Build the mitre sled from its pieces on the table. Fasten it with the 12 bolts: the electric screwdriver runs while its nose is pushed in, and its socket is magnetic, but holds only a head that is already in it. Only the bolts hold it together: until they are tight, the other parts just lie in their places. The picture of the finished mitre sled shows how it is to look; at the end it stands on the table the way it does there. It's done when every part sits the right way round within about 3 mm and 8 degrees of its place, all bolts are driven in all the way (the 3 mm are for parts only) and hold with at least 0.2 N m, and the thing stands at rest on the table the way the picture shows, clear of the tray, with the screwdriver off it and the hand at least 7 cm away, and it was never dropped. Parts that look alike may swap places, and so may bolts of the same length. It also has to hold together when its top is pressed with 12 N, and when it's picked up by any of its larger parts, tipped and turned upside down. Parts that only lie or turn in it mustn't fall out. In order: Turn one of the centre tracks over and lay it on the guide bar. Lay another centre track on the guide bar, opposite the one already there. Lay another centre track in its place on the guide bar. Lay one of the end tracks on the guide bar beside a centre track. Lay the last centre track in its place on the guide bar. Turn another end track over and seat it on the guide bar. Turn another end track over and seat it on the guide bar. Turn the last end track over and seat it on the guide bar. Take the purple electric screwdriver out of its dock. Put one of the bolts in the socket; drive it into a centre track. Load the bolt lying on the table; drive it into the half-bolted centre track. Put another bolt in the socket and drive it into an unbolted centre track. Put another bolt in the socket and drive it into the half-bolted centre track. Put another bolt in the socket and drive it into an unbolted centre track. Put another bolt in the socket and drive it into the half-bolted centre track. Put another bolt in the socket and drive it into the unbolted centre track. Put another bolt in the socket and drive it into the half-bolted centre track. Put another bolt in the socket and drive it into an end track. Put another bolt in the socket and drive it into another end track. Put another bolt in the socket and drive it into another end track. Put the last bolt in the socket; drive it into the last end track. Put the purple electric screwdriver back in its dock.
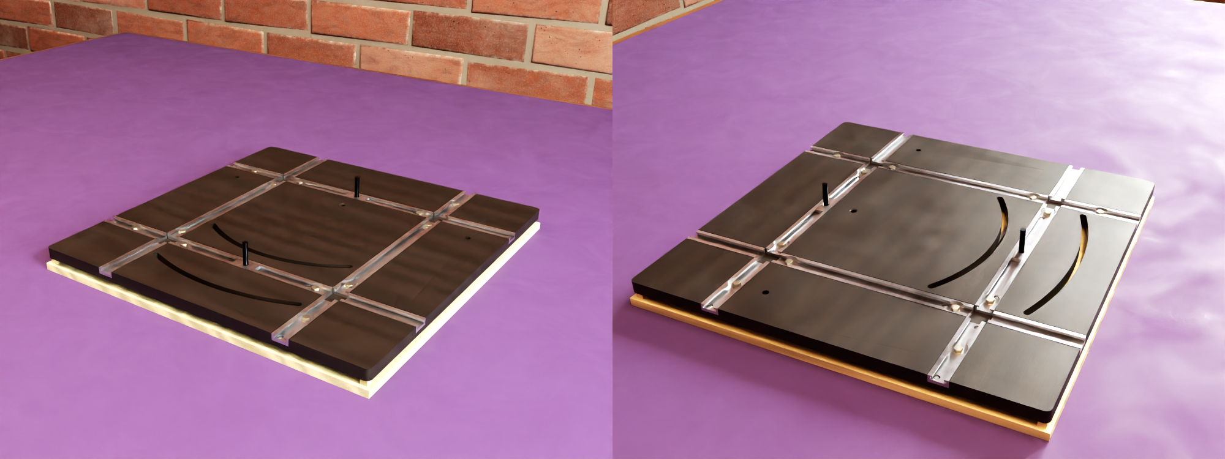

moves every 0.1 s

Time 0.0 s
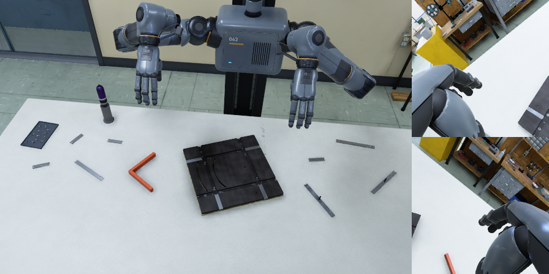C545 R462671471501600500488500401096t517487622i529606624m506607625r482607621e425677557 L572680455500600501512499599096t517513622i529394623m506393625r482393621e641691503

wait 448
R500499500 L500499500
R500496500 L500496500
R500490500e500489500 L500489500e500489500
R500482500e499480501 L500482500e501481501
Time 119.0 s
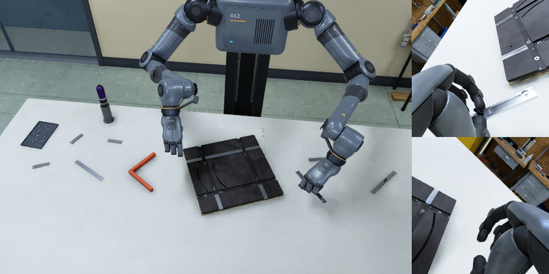C545 R477731459501600499503499400009t517528607i526565609m506544575r487540567e446710565 L592749431501600500581499558002t517468607i525444609m506456571r487460563e650695525

L460494511501503500500
L460494510500503500500
L459493509499502500500
L459494509500502500500
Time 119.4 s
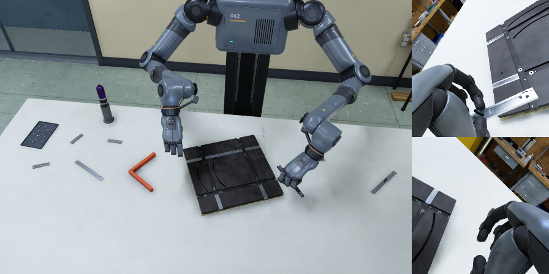C545 R477731459501600499503499400009t517528607i526565609m506544575r487540567e446710565 L575747435501600500583499555001t517468608i525444609m506456571r487460563e645697522

L460494509500503501500
L461495509500503501500
L461497510500502500500
L461499511500502500500
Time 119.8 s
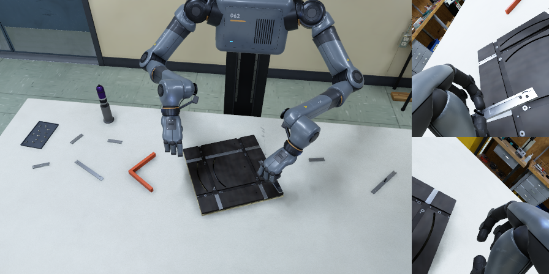C545 R477731459501600499503499400009t517528607i526565609m506544575r487540567e446710565 L557745440501600501585499552001t517468608i525444609m506456571r487460563e638700519

L461501511500503500500
L461502511500503500500
L460503510500503500500
L460505510500502500500
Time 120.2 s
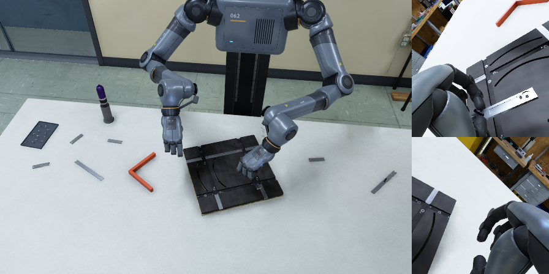C545 R477731459501600499503499400009t517528607i526565609m506544575r487540567e446710565 L539746444501600501588499548001t517468608i525444609m506456571r487460563e628702515

L460505509499502500500
L461506510499502501500
L461505511500503501500
L462505512500503500500
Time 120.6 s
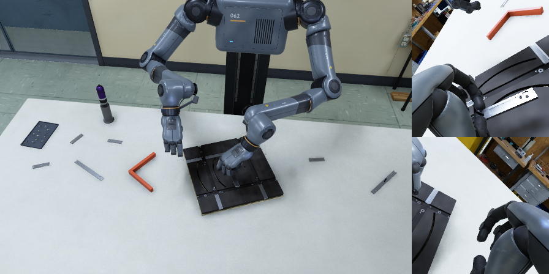C545 R477731459501600499503499400009t517528607i526565609m506544575r487540567e446710565 L522749449501600501589499545001t517468608i525444609m506456571r487460563e617704513

L463505510499502500500
L465508509500502500500
L470510508500502500500
L479511506
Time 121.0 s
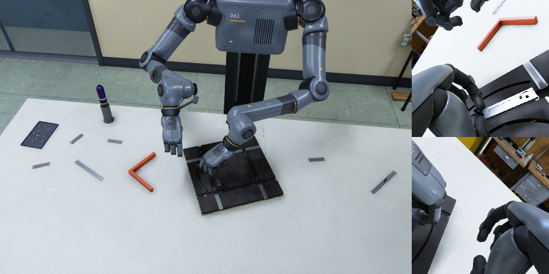C545 R477731459501600499503499400009t517528607i526565609m506544575r487540567e446709565 L508753453501600501591498542001t517468608i525444609m506456571r487460563e605705511

L488511504
L494510502
L498508501500501501500
L500506501
